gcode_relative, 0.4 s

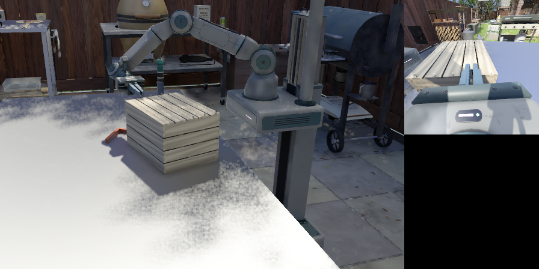R 598 10 211, -25 96 -16, 96 26 5, 6. Base. Camera 855 1555 662, -30 -88 -37, -95 31 2

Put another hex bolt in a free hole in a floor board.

G91 G1 X0.1 Y-0.2 Z-6.0 A0.0 B0.0 C0.0 S0.2
